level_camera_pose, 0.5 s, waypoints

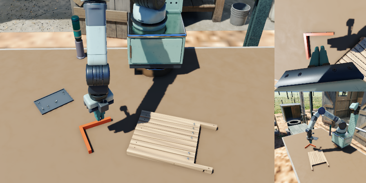R -146 816 767, -8 99 12, 84 0 54, 6. Camera 915, 0 67 74, 100 0 0
R463704442492599512584500554006

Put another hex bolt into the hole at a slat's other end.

R489707426512598481584500554000
